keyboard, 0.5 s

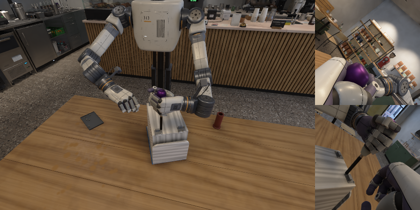R -110 441 506, 29 94 -19, 79 -34 -51, 4, tips 18 33 106, 18 61 108, 6 43 74, -10 40 66, -21 39 60. L -34 339 514, -78 -9 62, 61 9 79, 0, tips 36 -65 102, 19 -35 72, 5 -34 71, -9 -32 64, -22 -31 61. Base. Camera 712, 0 62 79, 100 0 0

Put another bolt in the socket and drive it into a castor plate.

R> x1 L> a1 f2 w1 little 0 1 -1
